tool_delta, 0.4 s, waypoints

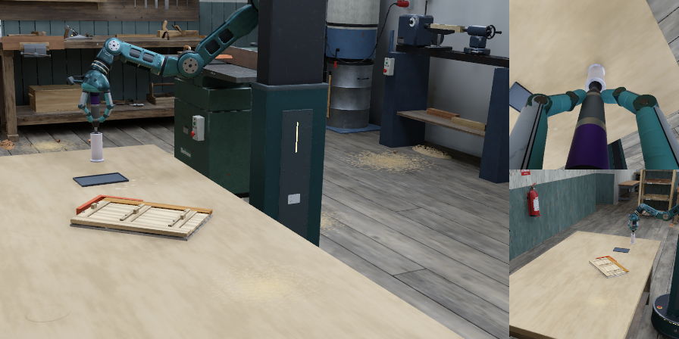R -527 442 2289, -2 100 -3, 68 4 74, 22, tips 0 -20 151, 17 10 150, -17 10 150. Base. Camera 593, 1 26 97, 100 -3 0

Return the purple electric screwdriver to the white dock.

R501501526500500500485t498524486i480492489m523475480 B500500500
